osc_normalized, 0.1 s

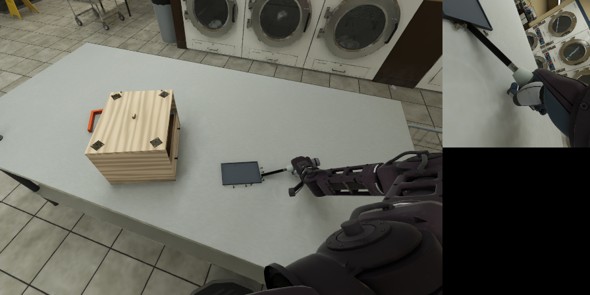R 379 -489 7, 10 -36 -93, 97 -17 17, 0, tips 30 53 86, 17 30 59, 5 29 59, -7 25 55, -18 24 54. Base. Head -26 51. Camera 119 -37 699, 56 -27 -78, -44 -90 0

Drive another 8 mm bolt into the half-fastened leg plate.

[-0.012, 0.004, 0.000, 0.000, 0.000, 0.000, 1.00, 0.000, 0.000, 0.000, -0.008, -0.004, -0.005, -0.006, 0.001, 0.002, 0.000, 0.000, 0.000, 0.000, 0.000, 0.000, 0.000, 0.000, 0.000, 0.000, 0.000]
